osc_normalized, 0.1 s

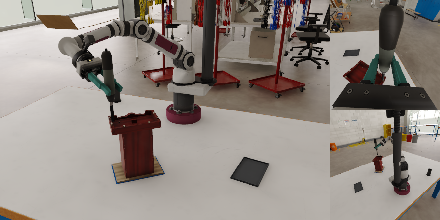R 551 -26 334, 31 86 -41, 94 -34 0, 32. Camera 1274 463 649, -83 -37 -41, -40 92 -2

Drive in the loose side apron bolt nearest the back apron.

[0.003, -0.003, -0.007, 0.000, 0.000, 0.000, 1.00]
